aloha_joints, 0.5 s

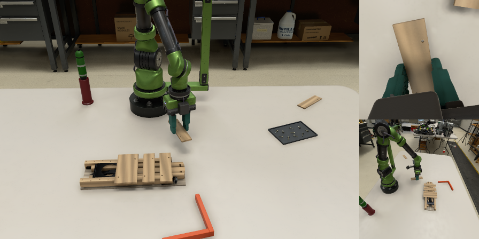R joints 20 10 45 134 -23 46 2, 261 110 77, 0 0 -100, 35 -94 0, 35. Camera 1177 86 723, -83 2 -56, 3 100 0
[0.351, 0.180, 0.794, 2.338, -0.410, 0.796, 0.034, 0.37]

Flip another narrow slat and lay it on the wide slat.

[0.548, 0.246, 0.636, 2.138, -0.454, 0.953, -0.242, 0.31]
